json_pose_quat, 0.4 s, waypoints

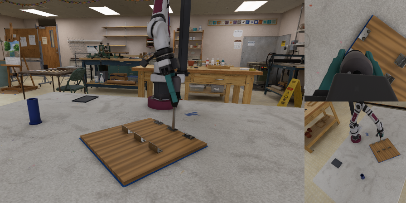R 364 104 141, 6 32 -94, 99 -17 0, 38. Camera 1015 151 295, -95 -20 -26, -21 98 2
{"arm": {"position": [0.364, 0.104, 0.141], "rotation": [0.105, -0.755, -0.635, -0.129], "gripper": 0.038}}

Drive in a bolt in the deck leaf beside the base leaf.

{"arm": {"rotation": [0.105, -0.755, -0.634, -0.128], "gripper": 0.028}}
